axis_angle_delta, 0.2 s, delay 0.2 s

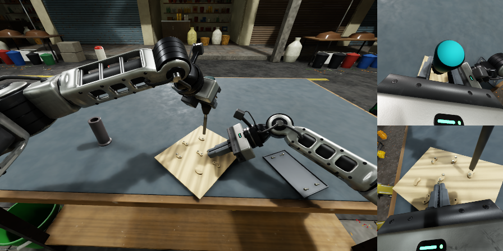R 450 -57 22, 0 82 -57, 100 0 1, 2. L 528 -36 168, 58 -41 -71, -57 -82 0, 35. Base. Camera 127 4 380, 79 4 -61, 5 -100 0

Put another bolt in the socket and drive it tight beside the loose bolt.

right position: 0.2 -1.1 2.7; rotation: 1.00 0.08 0.01 6.6; gripper: 0.5
left position: -2.3 -2.5 6.9; rotation: 0.18 -0.62 0.76 0.1; gripper: 0.0
base: 0.0 0.0 0.0
